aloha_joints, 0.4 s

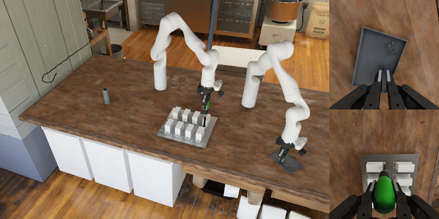R joints 40 41 -21 72 14 70 27, 408 105 193, 0 0 -100, 100 -3 0, 34. L joints -18 48 15 88 -15 46 -28, 531 571 37, -1 0 -100, 92 -39 -1, 8. Camera 1689 368 1190, -72 -30 -62, -36 93 -3
[-0.318, 0.838, 0.262, 1.540, -0.265, 0.804, -0.485, 0.09, 0.700, 0.708, -0.363, 1.252, 0.241, 1.222, 0.479, 0.40]

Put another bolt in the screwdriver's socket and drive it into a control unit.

[-0.322, 0.854, 0.257, 1.546, -0.270, 0.782, -0.480, 0.10, 0.698, 0.708, -0.363, 1.271, 0.243, 1.197, 0.476, 0.29]
